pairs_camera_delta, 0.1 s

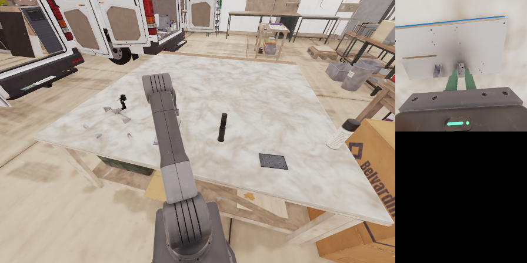R -169 -58 1059, 0 73 68, 4 -68 73, 16. Base. Camera 736, 0 -73 -68

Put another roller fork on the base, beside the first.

position x=+1 y=+6 z=+3 grip=-16 | base forward=+0 left=+0 turn_left=+0.0
